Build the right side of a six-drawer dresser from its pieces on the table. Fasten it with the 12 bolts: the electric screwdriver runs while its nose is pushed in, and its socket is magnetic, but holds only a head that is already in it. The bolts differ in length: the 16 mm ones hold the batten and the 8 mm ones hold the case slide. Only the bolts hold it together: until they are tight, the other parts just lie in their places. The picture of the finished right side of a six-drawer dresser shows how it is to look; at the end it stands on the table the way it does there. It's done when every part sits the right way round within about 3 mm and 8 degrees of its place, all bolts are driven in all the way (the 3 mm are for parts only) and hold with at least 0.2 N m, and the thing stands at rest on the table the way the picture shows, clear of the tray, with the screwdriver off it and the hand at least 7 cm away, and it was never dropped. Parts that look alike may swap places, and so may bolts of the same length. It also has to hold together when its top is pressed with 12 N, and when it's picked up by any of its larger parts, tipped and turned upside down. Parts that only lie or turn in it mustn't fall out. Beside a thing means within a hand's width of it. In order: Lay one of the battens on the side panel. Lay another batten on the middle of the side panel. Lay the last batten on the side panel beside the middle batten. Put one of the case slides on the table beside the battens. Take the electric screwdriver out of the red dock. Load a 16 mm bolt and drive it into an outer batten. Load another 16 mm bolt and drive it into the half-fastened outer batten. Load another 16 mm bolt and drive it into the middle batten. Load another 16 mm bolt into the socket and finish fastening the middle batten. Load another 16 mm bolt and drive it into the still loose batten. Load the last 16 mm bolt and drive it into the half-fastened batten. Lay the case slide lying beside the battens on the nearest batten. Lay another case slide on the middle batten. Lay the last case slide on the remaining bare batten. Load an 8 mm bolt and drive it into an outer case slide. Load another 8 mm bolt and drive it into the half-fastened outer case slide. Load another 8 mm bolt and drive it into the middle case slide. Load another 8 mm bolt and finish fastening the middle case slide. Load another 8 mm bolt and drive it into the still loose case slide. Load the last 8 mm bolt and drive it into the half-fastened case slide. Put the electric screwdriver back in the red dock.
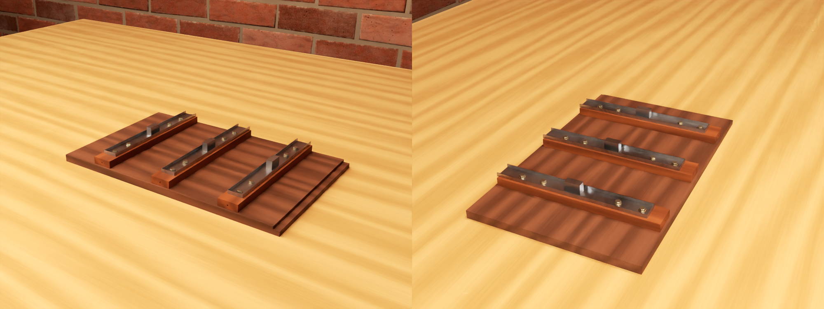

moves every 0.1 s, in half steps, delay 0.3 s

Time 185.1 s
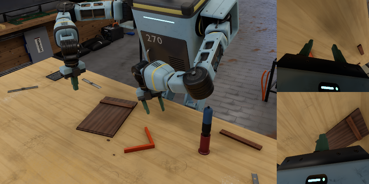C530 R421673563501600500577500564000e406599636 L522694537531594487591466474063e557628489

L588502467516552476500
L588502467518550478500
L592502471518550478500
L600502475520550476500
L598502477522548476500
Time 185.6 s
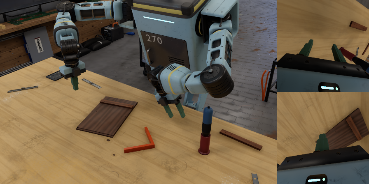C530 R421673563501600500577500564000e406599636 L546694527542589482558458430063e573623482

L596504479522546476500
L594502479522546476500
L594498481522544474500
L594496483524544474500
L594498485526542476500
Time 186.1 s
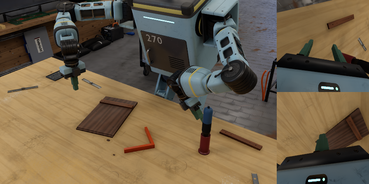C530 R421673563501600500577500564000e406599636 L573695520552582478511468406063e590618480

L590502489524538478500
L582508493522534478500e560496513
L566514495518528482500e556510519
L548520497512520486500e544516517
L524518496506510492500
